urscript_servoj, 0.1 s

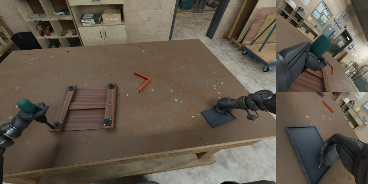R joints 73 81 -111 75 146 -38 -84, 436 -494 0, 0 0 -100, 74 67 0, 0, tips 15 34 90, 16 42 91, 5 37 56, -8 35 50, -18 34 45. L joints -13 27 28 108 111 -54 15, 445 306 184, 26 -97 -2, -96 -26 -5, 0, tips 12 -37 97, 18 -23 95, 6 -33 65, -8 -32 64, -19 -31 62. Torso joints 680. Base. Camera 128 -12 587, 65 -8 -75, -12 -99 0
servoj([1.2826, 1.4067, -1.9350, 1.3163, 2.5467, -0.6586, -1.4727]) # right
rq_move(255) # right
set_thumb([0.015, 0.034, 0.090]) # right
set_index([0.016, 0.042, 0.091]) # right
set_middle([0.005, 0.037, 0.056]) # right
set_ring([-0.008, 0.035, 0.050]) # right
set_little([-0.018, 0.034, 0.045]) # right
servoj([-0.2329, 0.4749, 0.4851, 1.8816, 1.9445, -0.9508, 0.2680]) # left
rq_move(255) # left
set_thumb([0.012, -0.037, 0.097]) # left
set_index([0.018, -0.023, 0.095]) # left
set_middle([0.006, -0.033, 0.065]) # left
set_ring([-0.008, -0.032, 0.064]) # left
set_little([-0.019, -0.031, 0.062]) # left
set_torso([0.680])
set_base([0.000, 0.000, 0.0000])

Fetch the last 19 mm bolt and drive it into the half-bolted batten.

servoj([1.2997, 1.4337, -1.9487, 1.3701, 2.4954, -0.5696, -1.3359]) # right
set_thumb([0.015, 0.037, 0.089]) # right
set_index([0.016, 0.040, 0.090]) # right
servoj([-0.2297, 0.4646, 0.4849, 1.8665, 1.9547, -0.9576, 0.2559]) # left
set_thumb([0.023, -0.056, 0.088]) # left
set_index([0.022, -0.005, 0.078]) # left
set_middle([0.006, -0.034, 0.059]) # left
set_ring([-0.009, -0.034, 0.055]) # left
set_little([-0.018, -0.033, 0.050]) # left
